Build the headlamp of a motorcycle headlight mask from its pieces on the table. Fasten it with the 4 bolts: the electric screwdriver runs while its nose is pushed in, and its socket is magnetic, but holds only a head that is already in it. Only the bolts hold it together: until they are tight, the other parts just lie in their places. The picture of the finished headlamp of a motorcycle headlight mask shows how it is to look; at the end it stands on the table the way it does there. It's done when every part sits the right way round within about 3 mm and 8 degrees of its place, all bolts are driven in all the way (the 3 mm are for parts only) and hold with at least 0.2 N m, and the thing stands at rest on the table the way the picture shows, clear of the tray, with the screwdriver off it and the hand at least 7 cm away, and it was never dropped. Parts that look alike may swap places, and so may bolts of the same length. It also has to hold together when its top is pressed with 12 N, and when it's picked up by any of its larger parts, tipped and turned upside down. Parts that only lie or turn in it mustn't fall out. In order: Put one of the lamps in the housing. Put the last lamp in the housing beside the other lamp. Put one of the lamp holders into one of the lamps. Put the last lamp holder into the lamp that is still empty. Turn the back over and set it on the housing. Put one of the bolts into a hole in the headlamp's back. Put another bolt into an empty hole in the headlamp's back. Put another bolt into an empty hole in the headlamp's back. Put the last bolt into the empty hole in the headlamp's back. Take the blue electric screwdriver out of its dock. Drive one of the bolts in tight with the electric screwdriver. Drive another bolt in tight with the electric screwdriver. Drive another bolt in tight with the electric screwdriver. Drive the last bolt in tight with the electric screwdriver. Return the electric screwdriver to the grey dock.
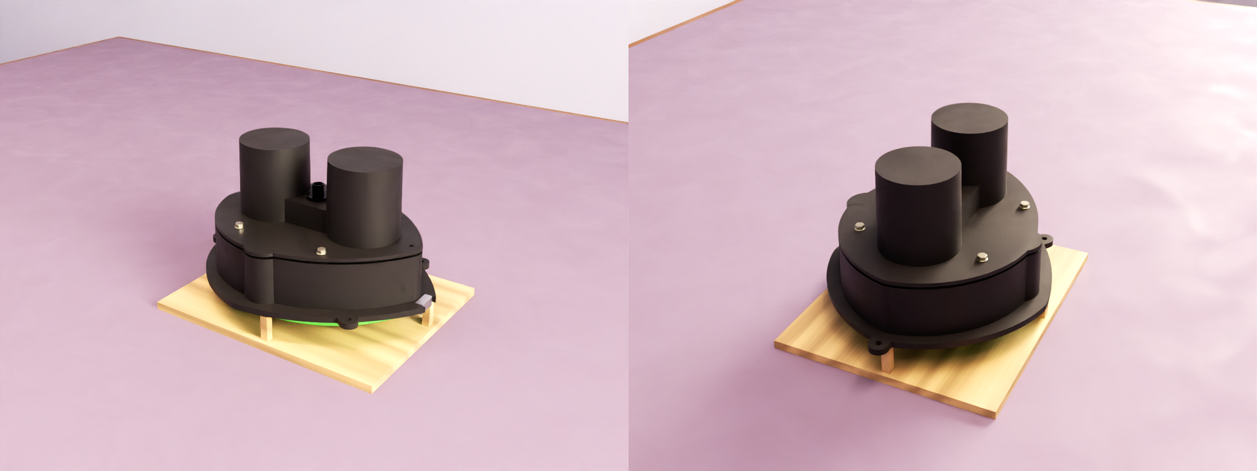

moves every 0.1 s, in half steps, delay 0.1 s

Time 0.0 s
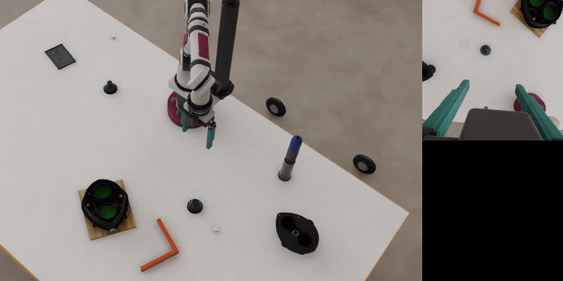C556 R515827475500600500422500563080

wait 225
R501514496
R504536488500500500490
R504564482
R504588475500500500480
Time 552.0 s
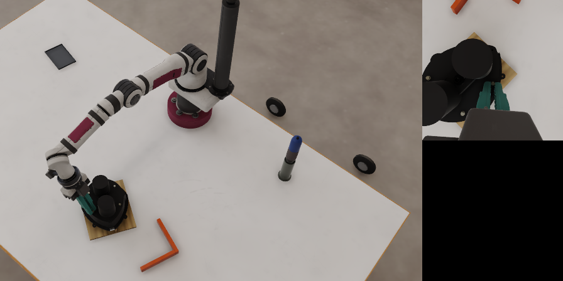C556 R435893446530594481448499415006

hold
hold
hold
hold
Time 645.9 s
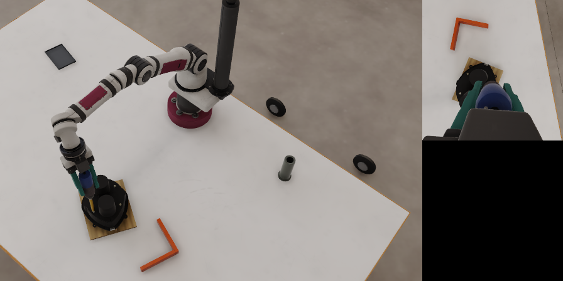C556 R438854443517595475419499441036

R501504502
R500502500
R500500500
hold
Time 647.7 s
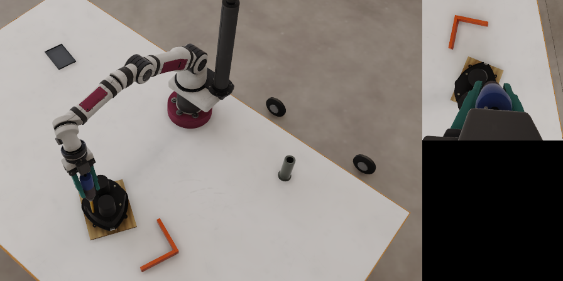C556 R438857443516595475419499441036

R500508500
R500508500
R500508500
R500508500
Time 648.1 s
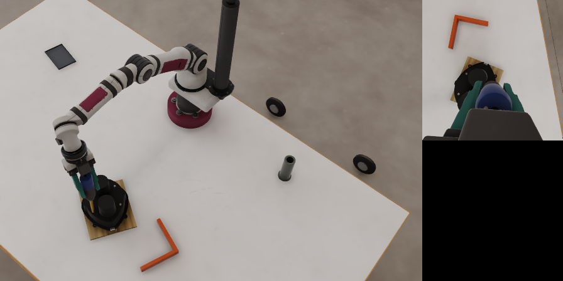C556 R438857443516595475419498441036

hold
R500508500
hold
R500510500
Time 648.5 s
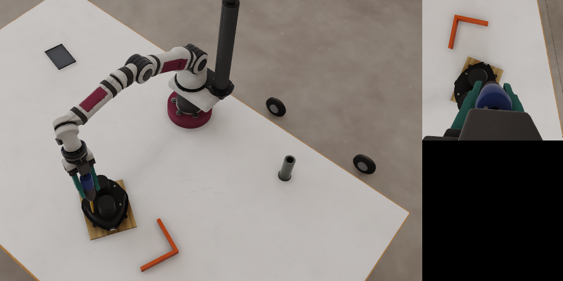C556 R438858443516595475419498441036

hold
hold
hold
hold
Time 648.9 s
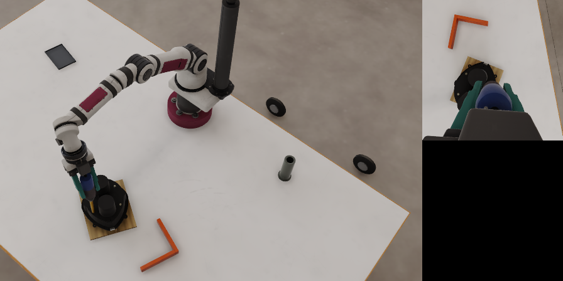C556 R438858443516595475419498441036

R502510499
hold
hold
R500508500
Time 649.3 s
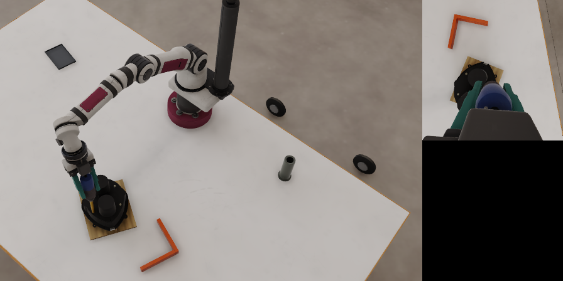C556 R438858443516595475419498441036

hold
R500508500
R500510500
hold
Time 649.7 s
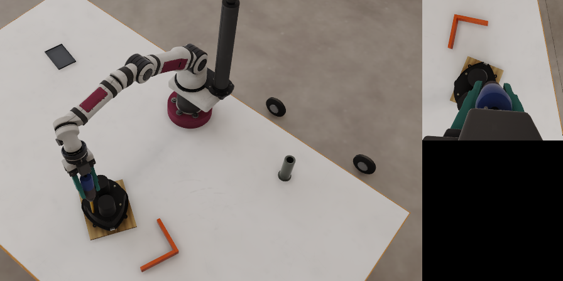C556 R438858443516595475419498441036

hold
hold
hold
R502510499
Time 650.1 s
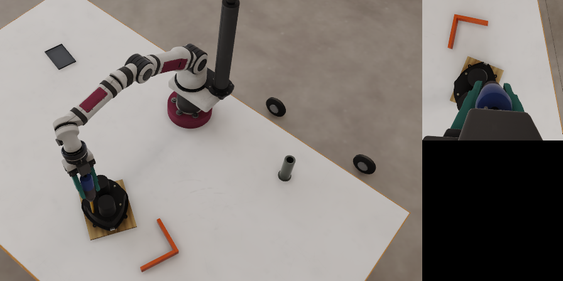C556 R438858443516595475419498441036

hold
hold
hold
hold
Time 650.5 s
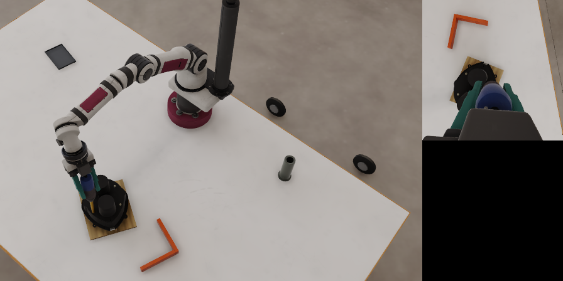C556 R438859443516595475419498441036

R500510500
hold
hold
hold
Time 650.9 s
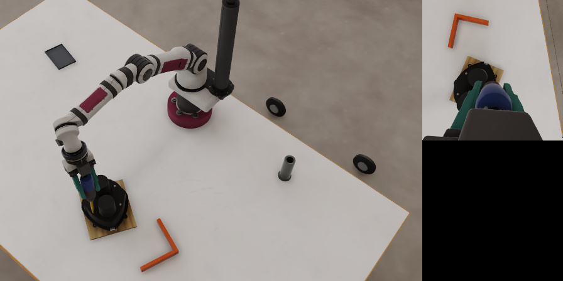C556 R438859443516595475420498441036

hold
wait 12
R502506499500494500500
R502500499500490500500
R502496499499492498500
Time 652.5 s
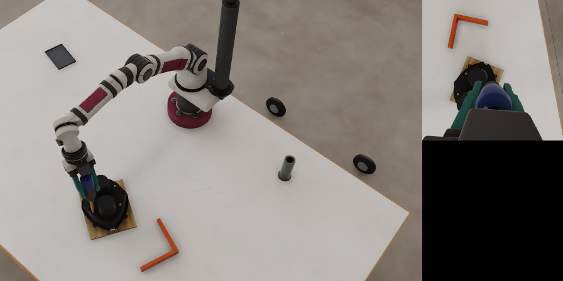C556 R438859443516595475420498440036

R500496500499496498500
R500494500
R500490500
hold
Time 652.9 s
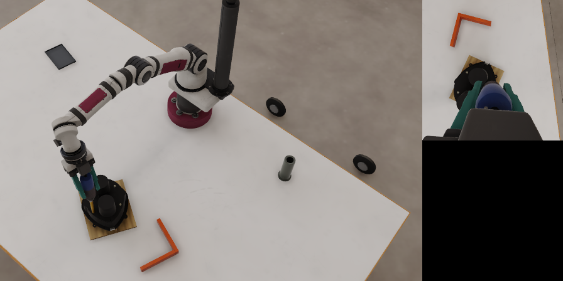C556 R438858443518595476422499437036

hold
R500496500
hold
hold
hold
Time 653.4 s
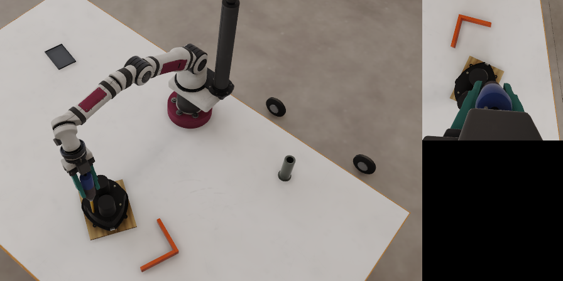C556 R439856443518595476422499437036

hold
hold
hold
hold
R500498500
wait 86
R500496500
R503482501501500508500
R506464500502500516500
R523444500503500533500
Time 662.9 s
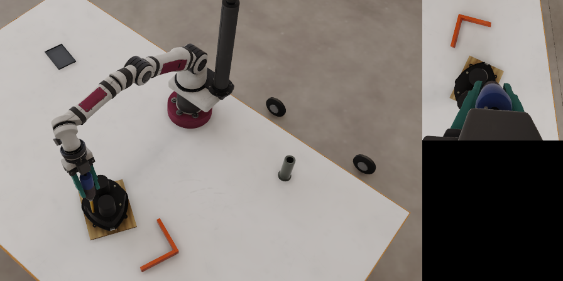C556 R439855443516596476422497437036

R544434497501498546500
R566434500498490554500
R584438502492482556500
R601446505486476551500
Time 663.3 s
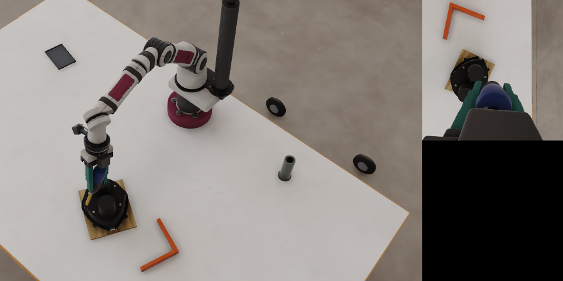C556 R447844443487596476428474435036

R609454504482470545500
R612464505477466536500
R613470509472462529500
R613476513471458521500
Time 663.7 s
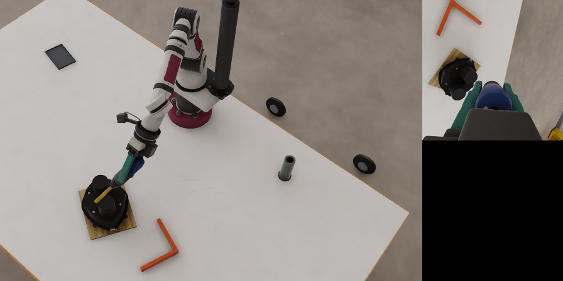C556 R469834444462582457457443430036

R610480518470456513500
R609482519470456504500
R607486520472456499500
R598490520477460495500
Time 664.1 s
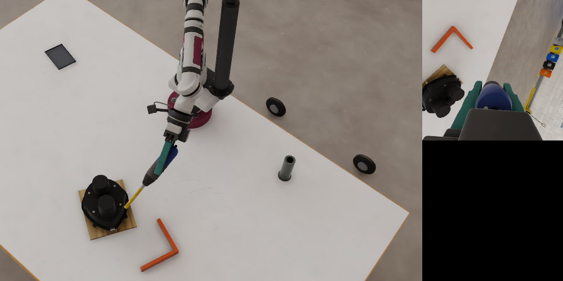C556 R492830447471565430485424436036

R588492522482464491500
R575494520486468490500
R568494518488470489500
R564494518490472489500
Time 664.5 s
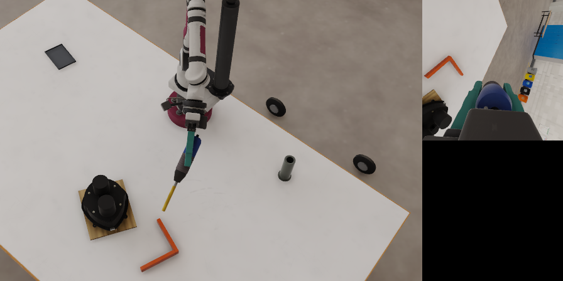C556 R511828452495554416498416446036

R562494519492472488500
R569496522495470487500
R577498526499466485500
R587498531502458482500
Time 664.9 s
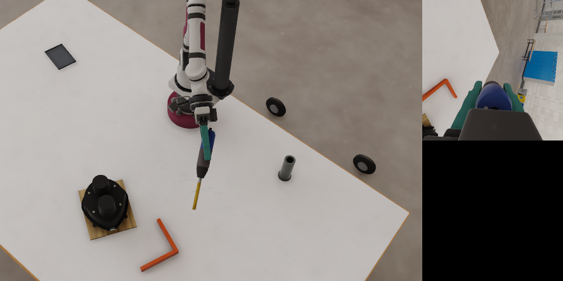C556 R526826457518548414501413451036

R594496537506454481500
R598498542513450483500
R599500546518446485500
R593502548521444488500
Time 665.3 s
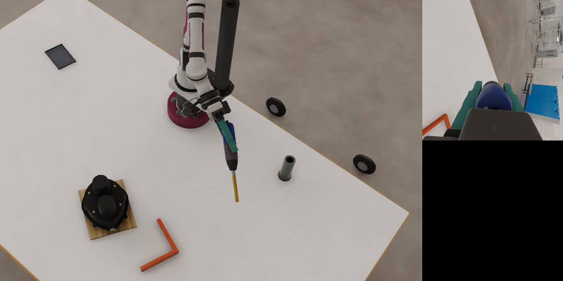C556 R546827466550548428507415448036

R589504549525442493500
R584504547525442500500
R579506544525440506500
R573506540524440513500
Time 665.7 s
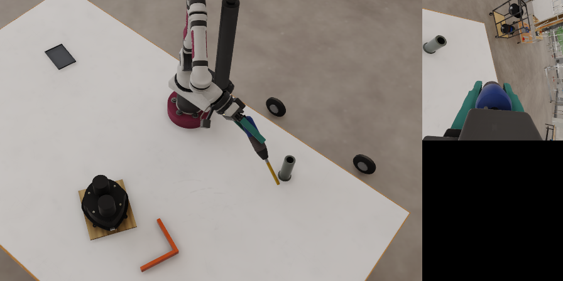C556 R565828477575556465528425440036

R566508538521440518500
R561510536517442524500
R559512534512442528500
R558516532507444532500
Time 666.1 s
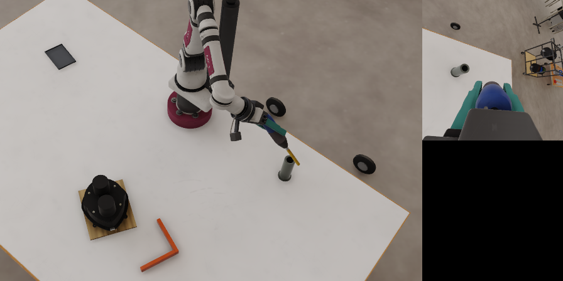C556 R579831487571570509563442448036

R556520531502446535500
R551524531497448539500
R544528529491450541500
R537534525487454543500
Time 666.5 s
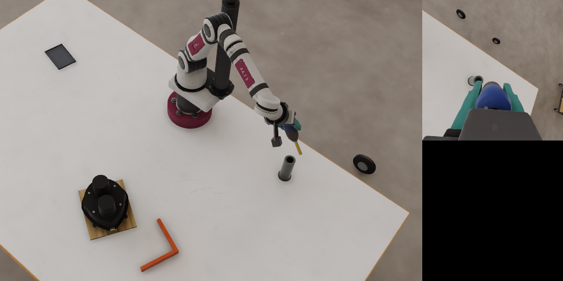C556 R589835494540585534591466478036

R529540522487462543500
R519536512489474534500
R510530505491484522500
R503516501495492510500
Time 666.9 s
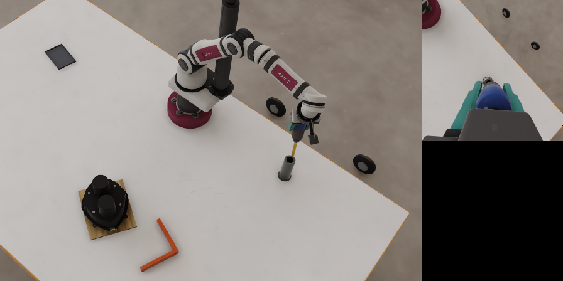C556 R595843499502595532600495507036

hold
hold
hold
hold
hold
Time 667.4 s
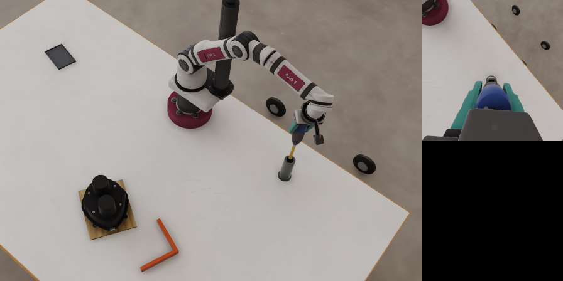C556 R596845499497595530599500511036

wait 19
R502502499
R502508499503500501500
R502516499
R502522499
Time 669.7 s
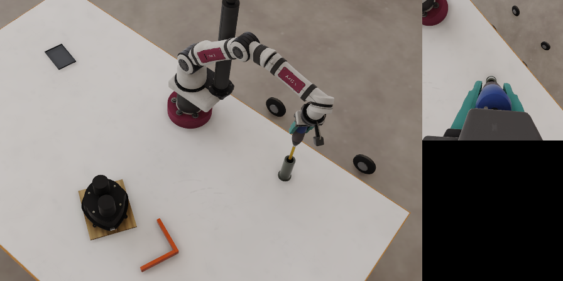C556 R596846499496595531599500511036

R504530499
R502536499
R500542500
R500546500
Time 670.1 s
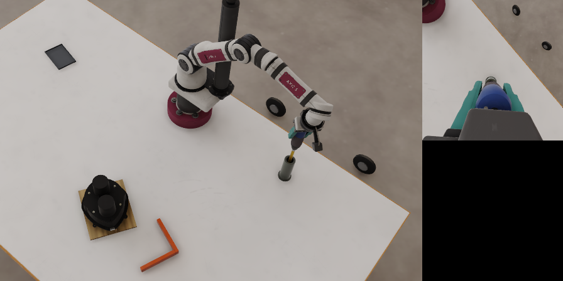C556 R596854499496595531599500511036

R499550498
R499550498
R500544500
R500534500
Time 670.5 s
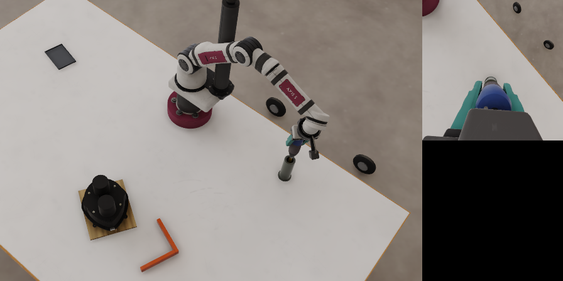C556 R596865499496595531599500511036

R500526500
R500520500
R500510500
hold
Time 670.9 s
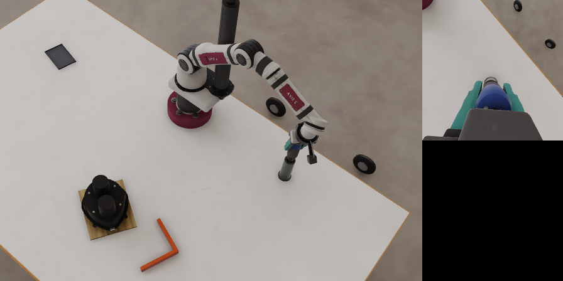C556 R596870499496595531599500511036

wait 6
R500500500
R500502500
R498504501
R499504498
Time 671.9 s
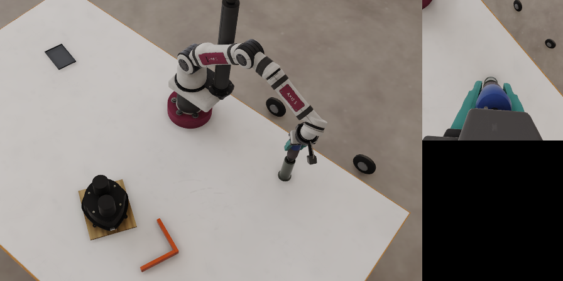C556 R596871499496595531599500511036

R501504497
R502504499
R500506500
R500504500
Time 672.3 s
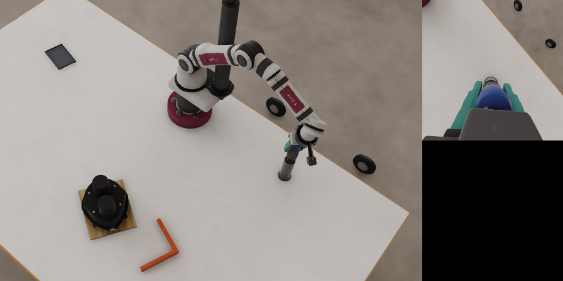C556 R596872499496595531599500511036

R500504500
hold
R502502499
R502502499
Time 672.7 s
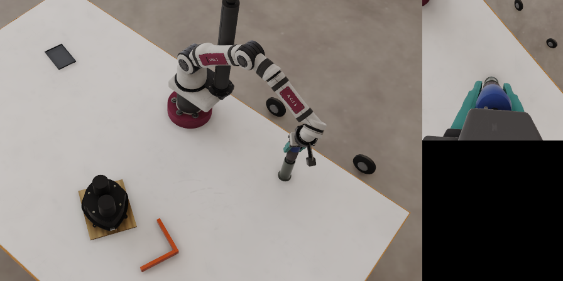C556 R596873499496595531599501511036

R500498500500500500500
R502498499499500498500
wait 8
R502500499499500498520
hold
hold
hold
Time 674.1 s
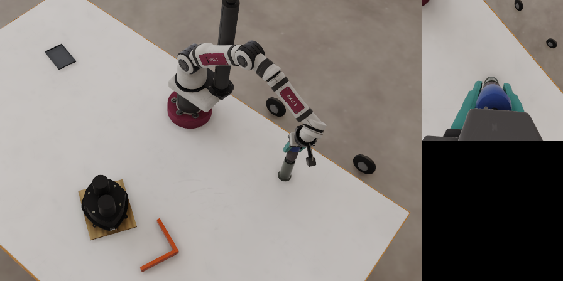C556 R596873499496595531599501511038

hold
hold
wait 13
R500486500
R502466499
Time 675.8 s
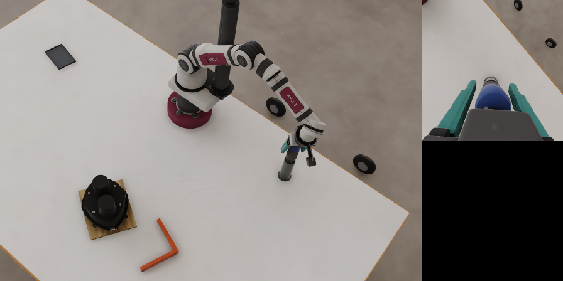C556 R596873498497595531599500511056

R502446499
R500432500
R498424501
R498422501
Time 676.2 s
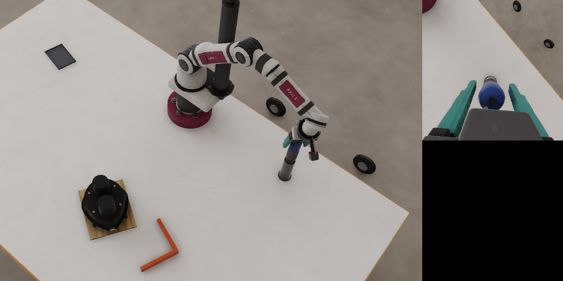C556 R597863498497595530599500511056

R498432501
R498446501
R500466500
R500486500
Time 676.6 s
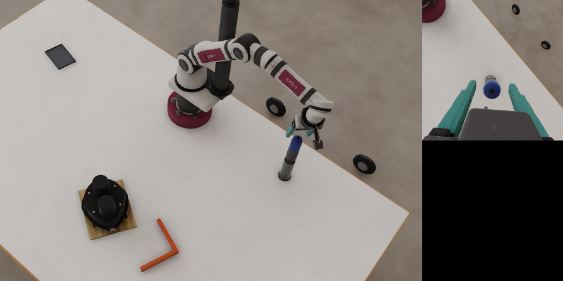C556 R596849498497595530599500511056

hold
hold
hold
hold
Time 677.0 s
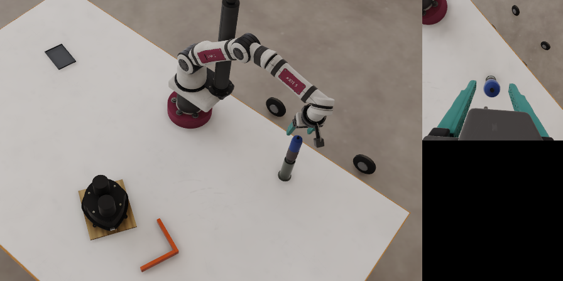C556 R596847498497595531599500511056

hold
hold
hold
hold
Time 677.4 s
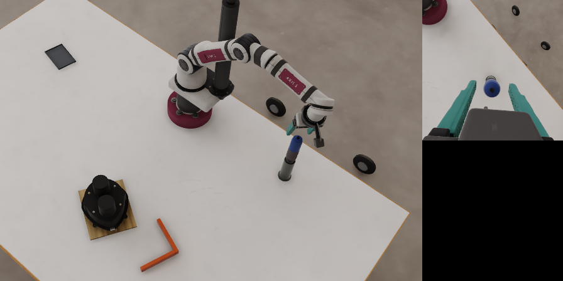C556 R596847498497595531599500511056

hold
hold
hold
hold
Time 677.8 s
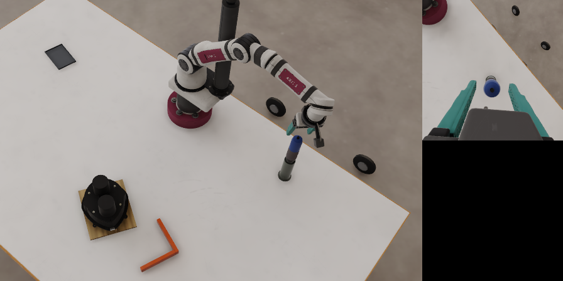C556 R596847498497595531599500511056

done
